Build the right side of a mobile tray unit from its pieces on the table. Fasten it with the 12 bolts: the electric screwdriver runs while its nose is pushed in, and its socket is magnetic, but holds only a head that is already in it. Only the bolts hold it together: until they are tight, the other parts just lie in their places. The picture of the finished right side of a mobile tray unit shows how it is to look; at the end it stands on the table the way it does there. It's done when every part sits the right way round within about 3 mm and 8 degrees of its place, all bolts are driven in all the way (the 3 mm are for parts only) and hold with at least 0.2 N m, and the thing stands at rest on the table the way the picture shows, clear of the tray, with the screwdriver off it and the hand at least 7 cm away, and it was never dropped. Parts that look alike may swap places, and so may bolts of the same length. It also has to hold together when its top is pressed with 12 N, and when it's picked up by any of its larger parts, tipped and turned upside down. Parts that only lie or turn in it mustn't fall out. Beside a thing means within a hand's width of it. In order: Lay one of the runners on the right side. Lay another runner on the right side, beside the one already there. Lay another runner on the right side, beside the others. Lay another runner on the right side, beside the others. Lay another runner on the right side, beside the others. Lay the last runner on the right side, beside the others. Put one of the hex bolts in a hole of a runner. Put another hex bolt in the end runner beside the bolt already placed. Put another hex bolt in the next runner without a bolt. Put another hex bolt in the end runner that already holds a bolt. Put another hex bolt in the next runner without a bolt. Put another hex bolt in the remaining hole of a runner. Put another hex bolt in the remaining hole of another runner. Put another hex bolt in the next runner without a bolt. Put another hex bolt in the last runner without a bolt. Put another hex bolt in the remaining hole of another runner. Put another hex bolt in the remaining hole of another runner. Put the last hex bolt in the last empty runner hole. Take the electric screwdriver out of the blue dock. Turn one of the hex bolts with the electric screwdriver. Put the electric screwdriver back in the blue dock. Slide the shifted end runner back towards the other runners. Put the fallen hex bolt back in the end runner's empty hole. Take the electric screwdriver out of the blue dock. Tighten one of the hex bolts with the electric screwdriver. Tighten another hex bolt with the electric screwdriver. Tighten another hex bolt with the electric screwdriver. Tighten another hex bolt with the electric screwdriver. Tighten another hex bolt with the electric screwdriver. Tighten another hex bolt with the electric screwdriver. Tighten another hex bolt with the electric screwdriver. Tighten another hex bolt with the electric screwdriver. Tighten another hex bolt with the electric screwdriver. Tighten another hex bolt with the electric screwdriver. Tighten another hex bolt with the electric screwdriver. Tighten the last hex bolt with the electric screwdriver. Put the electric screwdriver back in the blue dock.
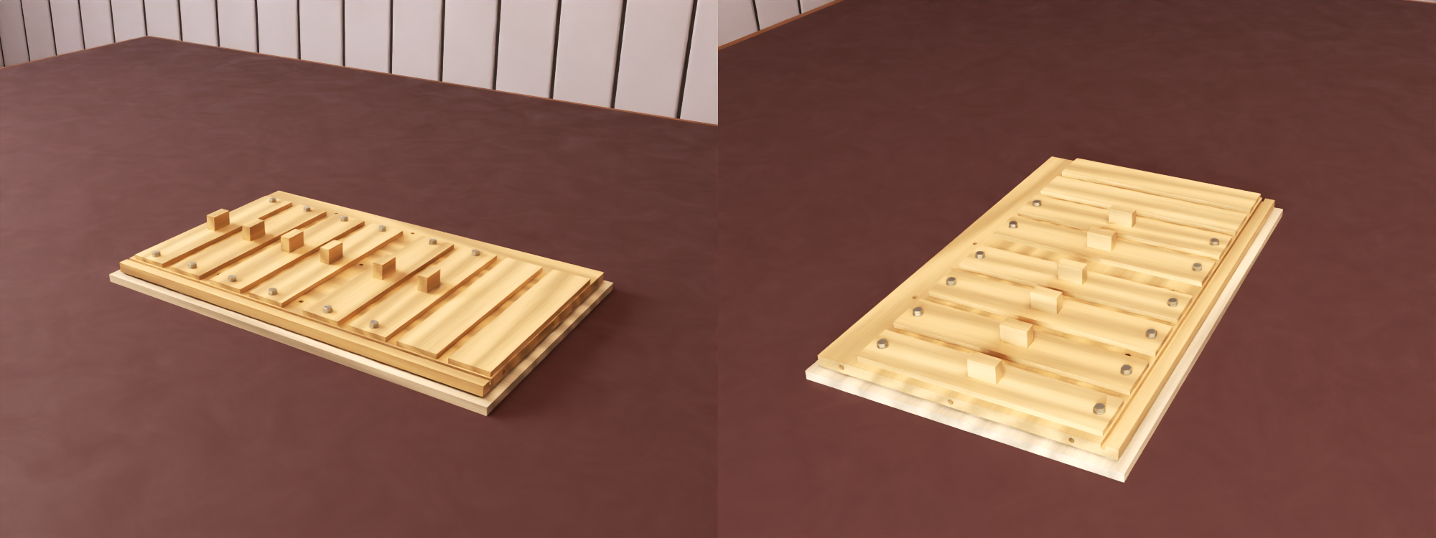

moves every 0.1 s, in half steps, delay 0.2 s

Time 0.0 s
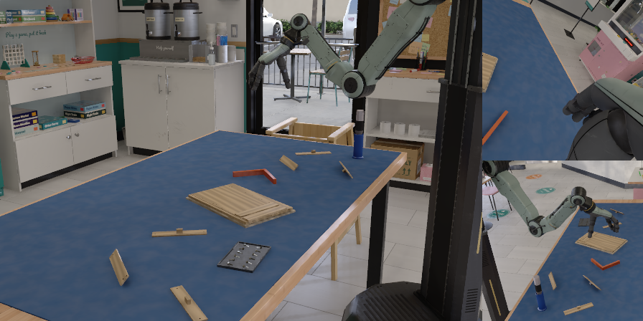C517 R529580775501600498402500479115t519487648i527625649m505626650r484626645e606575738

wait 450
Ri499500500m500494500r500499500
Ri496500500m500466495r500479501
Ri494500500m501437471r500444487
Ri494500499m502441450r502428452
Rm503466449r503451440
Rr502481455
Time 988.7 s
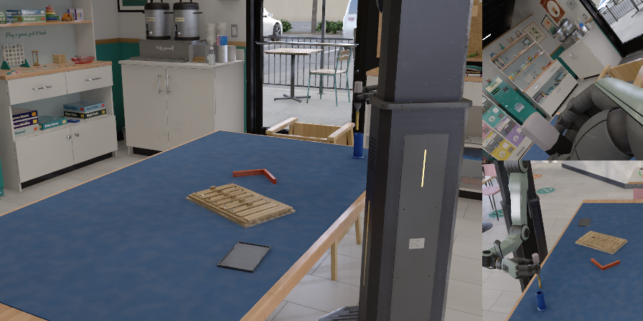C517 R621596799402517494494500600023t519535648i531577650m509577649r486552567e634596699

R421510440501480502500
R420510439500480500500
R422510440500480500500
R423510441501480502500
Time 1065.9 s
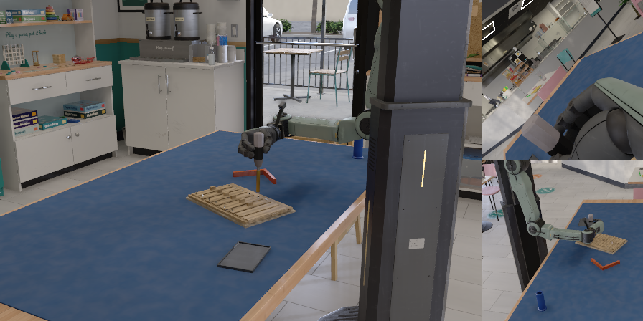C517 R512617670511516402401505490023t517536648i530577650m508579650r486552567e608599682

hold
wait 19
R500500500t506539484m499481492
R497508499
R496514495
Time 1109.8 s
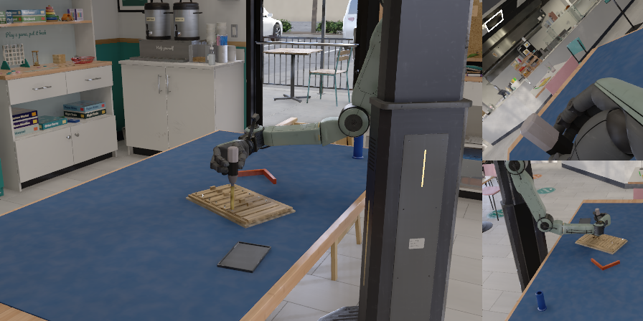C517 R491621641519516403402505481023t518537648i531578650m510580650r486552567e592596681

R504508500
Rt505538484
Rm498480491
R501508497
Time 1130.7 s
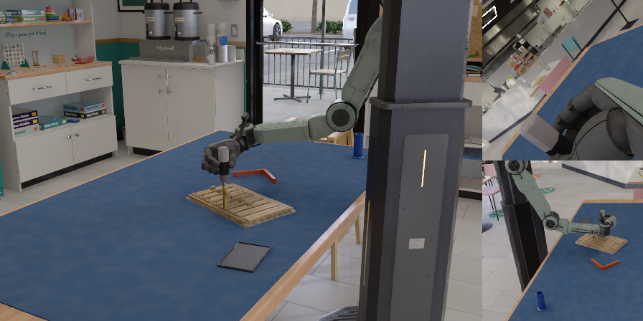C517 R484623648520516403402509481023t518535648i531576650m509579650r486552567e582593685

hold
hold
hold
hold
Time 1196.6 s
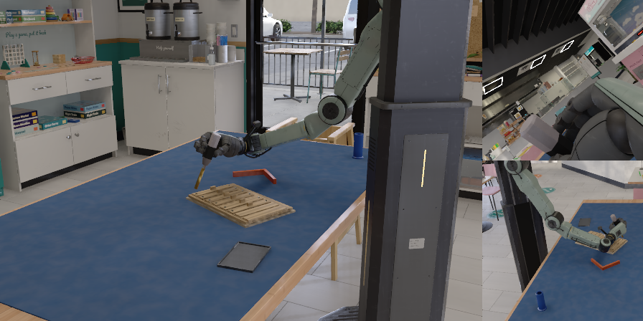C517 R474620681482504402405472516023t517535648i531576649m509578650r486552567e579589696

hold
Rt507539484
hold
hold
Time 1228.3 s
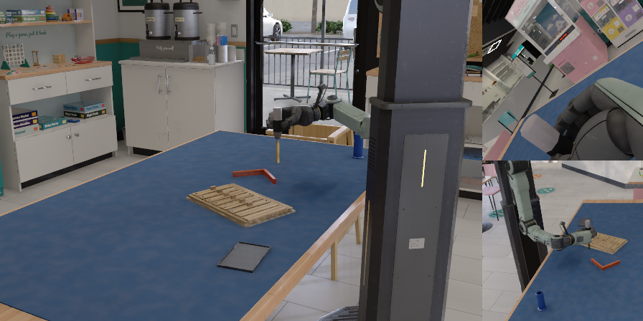C517 R530606714456515412411509546022t517536648i530576650m508578649r486552567e620600672

R424518434501480502500
R425520436501480502500m498482492
R431522440500480500500
R439524447500484500500
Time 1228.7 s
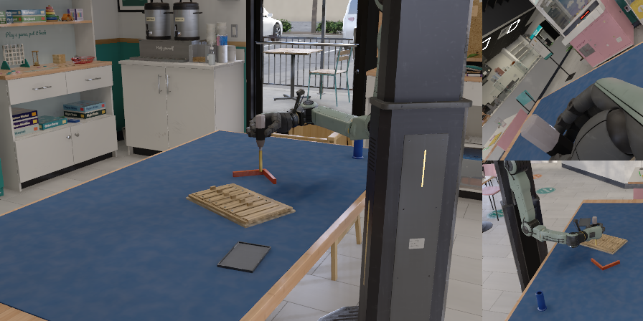C517 R514609699472514405405508529022t517536648i530576650m508578649r486552567e616600678

R452524459502488499500
R465522473502492499500m500482493
R480516485
R491512495500500500500
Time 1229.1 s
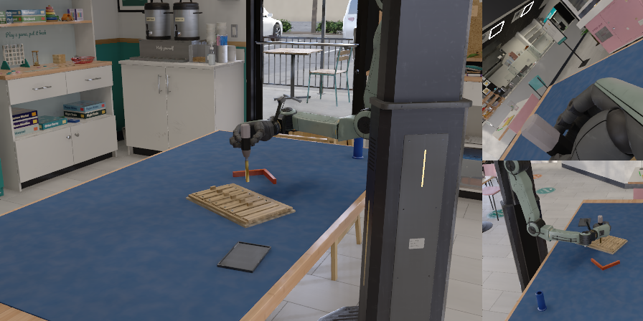C517 R502615688485515402402508516022t517536648i530576650m507578649r486552567e608599684

hold
hold
hold
hold
hold
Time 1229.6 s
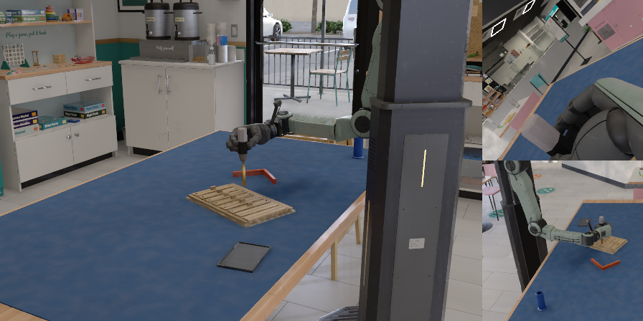C517 R500617687486514402402508515022t517536648i530576650m508578650r486552567e605599685

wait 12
Rt507540483
hold
hold
hold
hold
hold
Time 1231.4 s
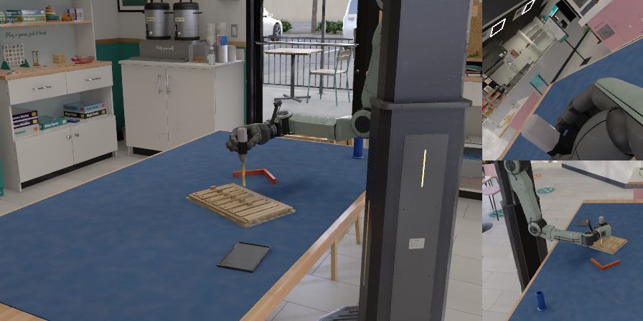C517 R500617687486515402402508516022t516536648i530576650m508578650r486552567e605599685

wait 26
R500500500m500481492
R497506499
R495512498
R497508499
hold
hold
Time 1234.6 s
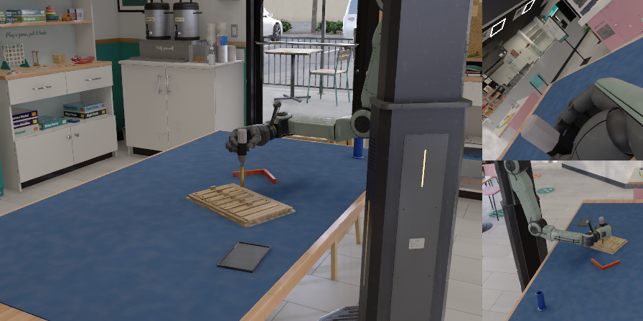C517 R499619687486514402402508515022t516536648i530576650m509578650r486552567e605599685

hold
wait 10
R503500501
R505500502
hold
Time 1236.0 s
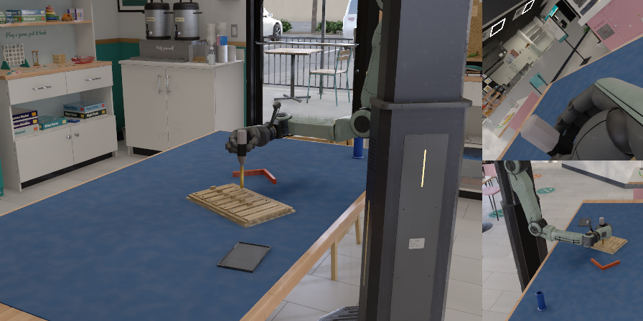C517 R499619687486515402402508516022t516536648i530576650m509578650r486552567e605599685

hold
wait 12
R502502499
R502508499
R502510499
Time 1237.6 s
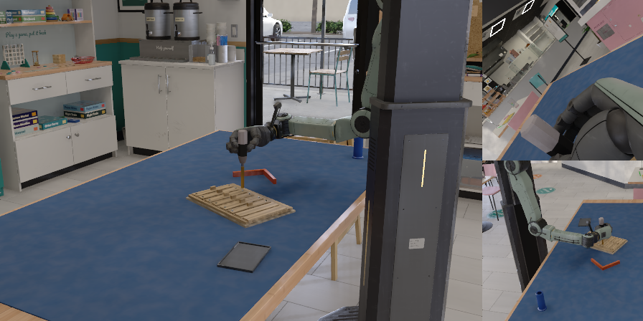C517 R500619687486515402402508516022t516536648i530576650m509578650r486552567e605599685

R501508502
R501506502
R500502500
hold
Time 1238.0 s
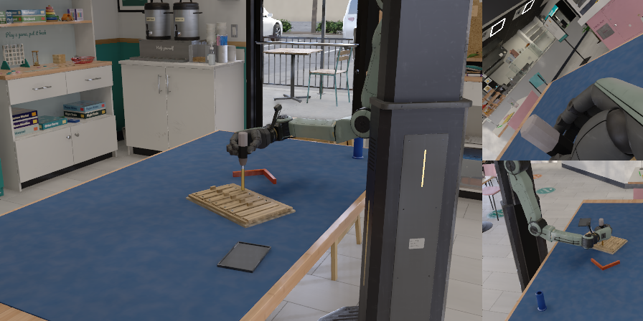C517 R500621687486514402402508516022t516536648i530576650m509578650r486552567e605599685

hold
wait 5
R500502500
R500504500
R500506500
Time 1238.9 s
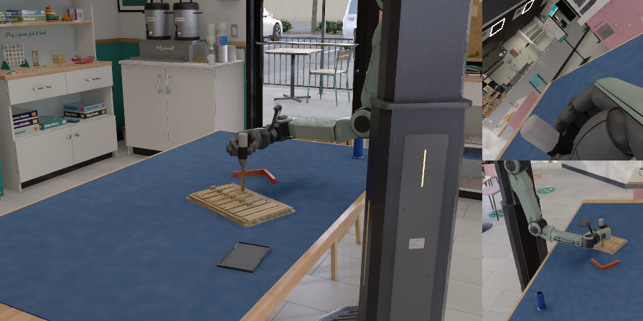C517 R500621687486515402402508516022t516536648i530576650m509578650r486552567e605599685

R500508500
hold
R502504499
R502506499
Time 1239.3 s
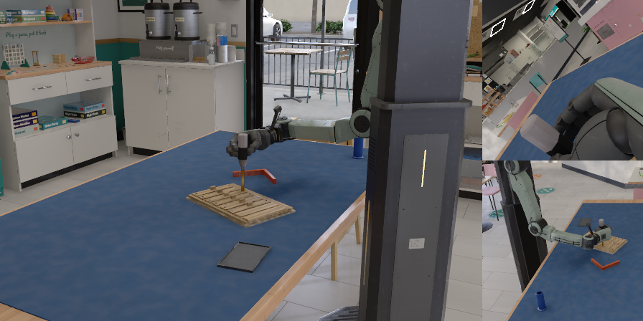C517 R500622687486514402402508515022t517536648i530576650m509578650r486552567e604599685

hold
R500506500
R500508500
hold
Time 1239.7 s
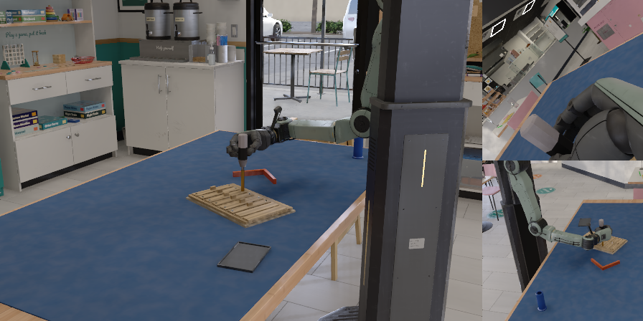C517 R500622687486514402402508516022t517536648i530576650m510578650r486552567e604599685

R502506499t506538484i497479492m497479490
R500508500t506536485
hold
R502508499t506538484m499480491
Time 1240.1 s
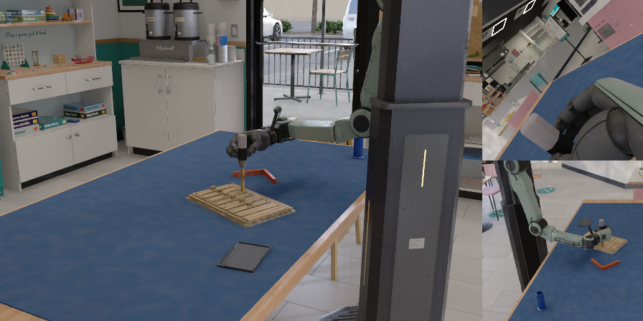C517 R500623687486514402401508515022t517537648i531577650m509579650r486552567e604598686

hold
R502510499
hold
hold
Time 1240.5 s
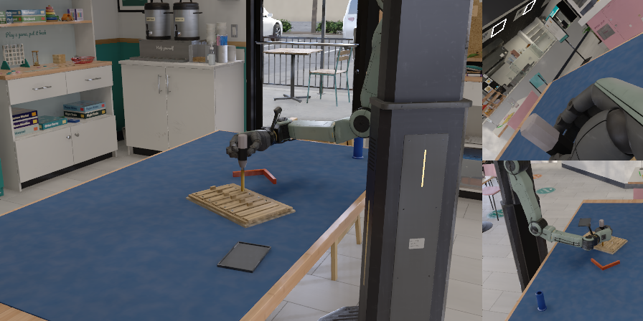C517 R500623687486514402401507515022t517536648i531576650m509579650r486552567e604598686

hold
hold
hold
hold
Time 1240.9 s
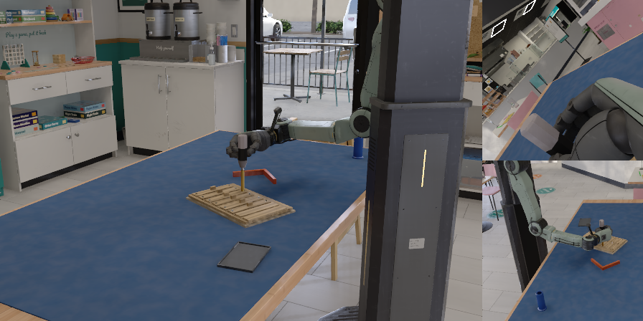C517 R500623687486514402401507515022t517536648i531576650m509579650r486552567e604598686

hold
Rt505538484
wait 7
R499508503498500496500
R492506511491500491500
R484504521484500485500
R478508528480500481500
R476512529476500478500t505538484
